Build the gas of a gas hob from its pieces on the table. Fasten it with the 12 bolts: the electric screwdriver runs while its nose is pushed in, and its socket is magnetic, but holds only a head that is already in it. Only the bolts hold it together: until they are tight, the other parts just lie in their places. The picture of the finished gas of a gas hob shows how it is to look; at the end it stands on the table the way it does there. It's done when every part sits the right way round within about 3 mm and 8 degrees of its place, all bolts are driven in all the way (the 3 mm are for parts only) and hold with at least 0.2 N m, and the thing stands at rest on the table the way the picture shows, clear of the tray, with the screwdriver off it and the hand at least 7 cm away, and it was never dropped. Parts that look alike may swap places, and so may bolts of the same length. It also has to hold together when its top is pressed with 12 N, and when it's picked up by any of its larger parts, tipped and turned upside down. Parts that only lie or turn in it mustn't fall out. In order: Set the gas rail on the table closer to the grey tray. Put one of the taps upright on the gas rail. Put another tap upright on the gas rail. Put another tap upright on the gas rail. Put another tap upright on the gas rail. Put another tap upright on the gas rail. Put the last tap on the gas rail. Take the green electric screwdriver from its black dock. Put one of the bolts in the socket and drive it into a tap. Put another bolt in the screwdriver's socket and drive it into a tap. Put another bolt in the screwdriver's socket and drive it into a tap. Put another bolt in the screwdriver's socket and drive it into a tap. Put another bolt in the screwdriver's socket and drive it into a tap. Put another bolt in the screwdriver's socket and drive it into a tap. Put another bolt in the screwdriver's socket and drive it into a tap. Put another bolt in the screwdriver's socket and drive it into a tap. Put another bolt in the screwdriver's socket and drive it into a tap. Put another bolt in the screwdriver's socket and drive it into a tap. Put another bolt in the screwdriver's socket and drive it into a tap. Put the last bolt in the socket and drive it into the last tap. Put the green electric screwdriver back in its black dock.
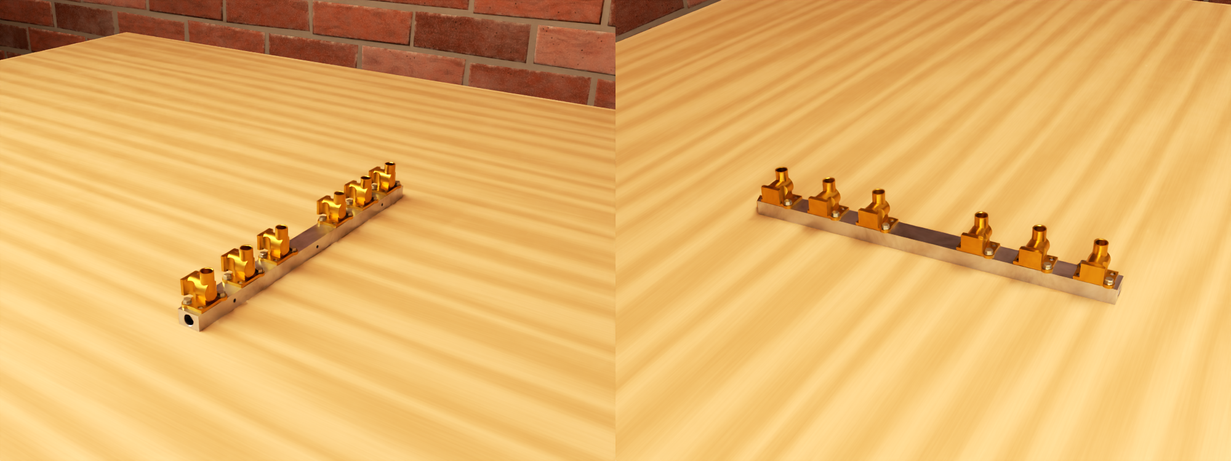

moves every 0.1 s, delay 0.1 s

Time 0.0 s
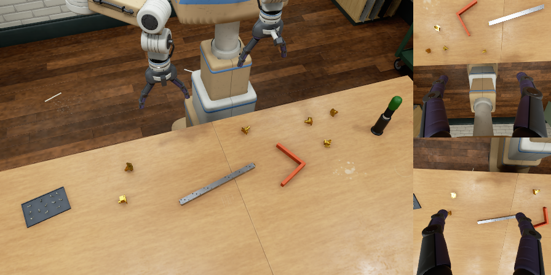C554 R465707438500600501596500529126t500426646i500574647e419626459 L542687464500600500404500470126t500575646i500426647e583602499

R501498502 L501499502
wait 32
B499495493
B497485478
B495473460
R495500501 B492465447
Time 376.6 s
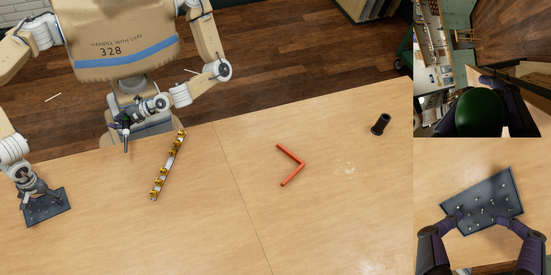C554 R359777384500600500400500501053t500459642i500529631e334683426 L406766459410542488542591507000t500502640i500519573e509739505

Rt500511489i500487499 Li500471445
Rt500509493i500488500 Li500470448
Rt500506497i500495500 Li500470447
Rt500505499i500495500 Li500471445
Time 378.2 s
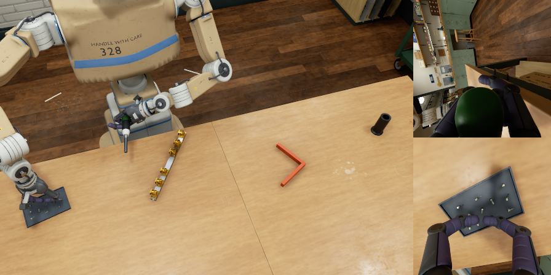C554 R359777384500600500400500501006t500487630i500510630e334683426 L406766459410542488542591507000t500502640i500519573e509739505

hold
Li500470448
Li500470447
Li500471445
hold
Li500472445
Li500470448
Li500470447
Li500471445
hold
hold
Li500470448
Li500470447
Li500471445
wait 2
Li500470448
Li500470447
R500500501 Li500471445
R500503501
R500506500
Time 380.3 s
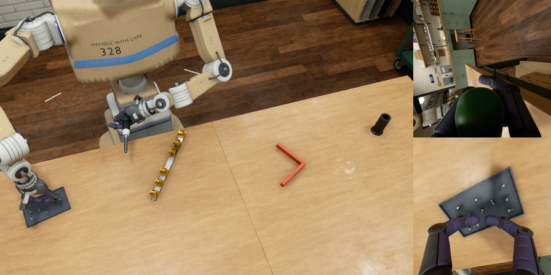C554 R359777384500600500400500501008t500487630i500512630e334683426 L406766459410542488542591507000t500502640i500519573e509739505

R500508500
R501508501 Li500470448
R500506501 Li500470447
R500504502 Li500471446
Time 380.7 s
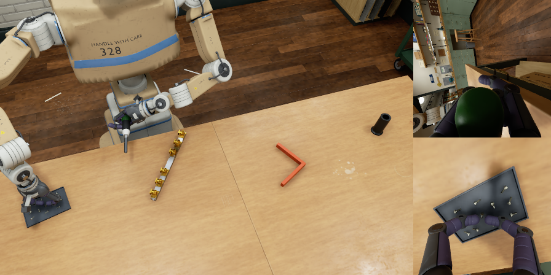C554 R359781383500600500400500501008t500487630i500512630e335685426 L406766459410542488542591507000t500502640i500519573e509739505

R500502502
R501501501
hold
hold
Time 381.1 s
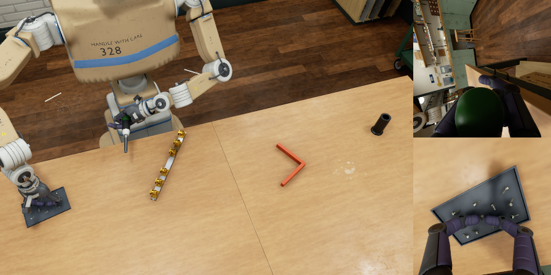C554 R359782383500600500400500501007t500488629i500512630e336686426 L406766459410542488542591507000t500502640i500519573e509739505

Li500472445
Li500470448
R500499502
Rt500499501i500501501 Li500470447
R500500502t500501501i500499501
Rt500502499i500498499
Rt500504499i500495498
Rt500505497i500493496
Rt500504498
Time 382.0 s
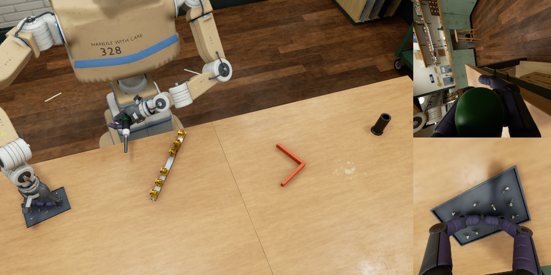C554 R359782383500600500400500501004t500490629i500510629e336686426 L406766459410542488542591507000t500502640i500519573e509739505

Rt500498502i500502502
R501499502
R501500501t500499501i500500501
Rt500502500i500496499
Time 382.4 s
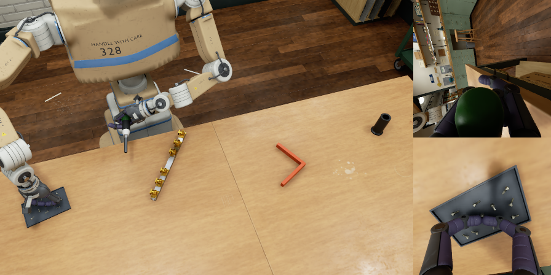C554 R359783383500600500400500501000t500492628i500508629e336686426 L406766459410542488542591507000t500502640i500519573e509739505

Rt500503499i500494498
hold
hold
Rt500503499
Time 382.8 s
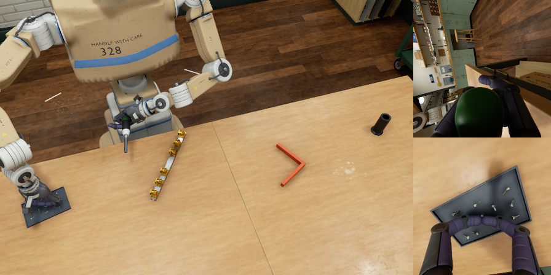C554 R359783383501600500400501501000t500492628i500507628e336686426 L406766459410542488542591507000t500502640i500519573e509739505

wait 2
Ri500494498
hold
Re500508500
Le502497497
hold
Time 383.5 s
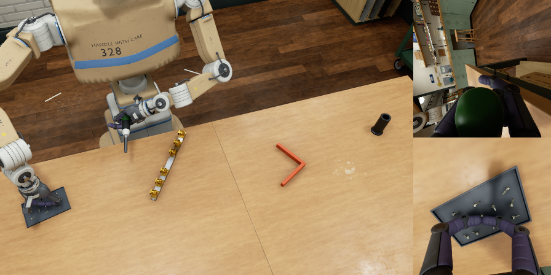C554 R359783383501600500400501501000t500492628i500506628e336687426 L406766459410542488542591507000t500502640i500519573e509740505

R500498502t500505498i500492496
R499494503t500506497i500492495
R500491502i500491495
R501489502500501500500t500507497i500489494
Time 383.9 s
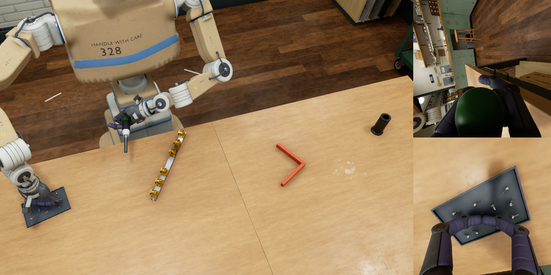C554 R359782383500600500400500501000t500493628i500506629e335686426 L406766459410542488542591507000t500502640i500519573e509739505

R506487504500506500500t500507496i500488493
R512485506500514500500i500488492
R521485508500525500500t500507495
R530486511500536500500
